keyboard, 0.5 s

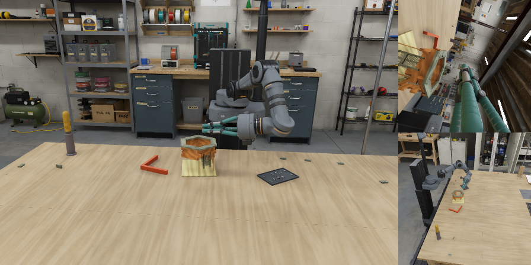R 28 384 1138, -95 14 27, -31 -50 -81, 8. Base. Camera 595, 0 33 94, 100 0 0

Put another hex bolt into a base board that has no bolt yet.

> a1 f27 w1 i1 j3 x2
